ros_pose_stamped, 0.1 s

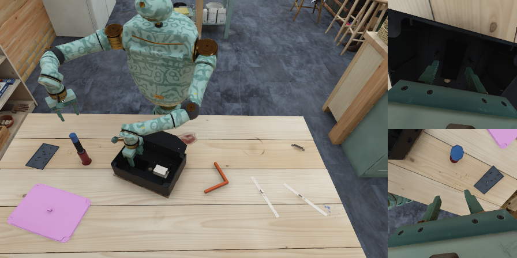R 497 -309 260, 0 1 -100, 78 -63 0, 56. L 524 1 61, 0 0 -100, -99 16 0, 65. Base. Camera 1119 397 1083, -64 -12 -76, -23 97 4
right_pose: {position: {x: 0.4971, y: -0.3088, z: 0.2600}, orientation: {x: -0.902, y: -0.431, z: -0.002, w: 0.003}}
right_gripper: {position: 0.0564}
left_pose: {position: {x: 0.5239, y: 0.0007, z: 0.0609}, orientation: {x: 0.650, y: -0.760, z: -0.002, w: 0.002}}
left_gripper: {position: 0.0646}
base: {forward: 0.0000, left: 0.0000, turn_left: 0.000}

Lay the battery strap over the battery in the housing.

right_pose: {position: {x: 0.4969, y: -0.3086, z: 0.2603}, orientation: {x: -0.902, y: -0.431, z: -0.002, w: 0.002}}
left_pose: {position: {x: 0.5232, y: 0.0010, z: 0.1034}, orientation: {x: 0.650, y: -0.760, z: -0.002, w: 0.002}}
base: {forward: 0.0000, left: -0.0002, turn_left: 0.000}
